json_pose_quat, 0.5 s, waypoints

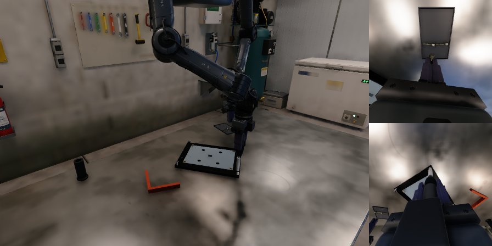R 360 -107 163, 0 0 -100, 22 -98 0, 32. L 51 217 86, -4 2 -100, 38 92 0, 5. Base. Camera 814 -782 608, -70 58 -40, 64 77 -1
{"right": {"position": [0.360, -0.107, 0.163], "rotation": [0.001, 0.994, 0.111, 0.001], "gripper": 0.032}, "left": {"position": [0.051, 0.217, 0.086], "rotation": [0.022, -0.195, -0.980, -0.004], "gripper": 0.005}, "base": [0.000, 0.000, 0.000]}

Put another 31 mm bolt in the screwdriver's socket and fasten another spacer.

{"right": {"position": [0.359, -0.108, 0.159], "rotation": [0.002, 0.994, 0.111, 0.002], "gripper": 0.022}, "left": {"position": [0.047, 0.202, 0.091], "rotation": [0.057, 0.107, -0.993, 0.006], "gripper": 0.000}}
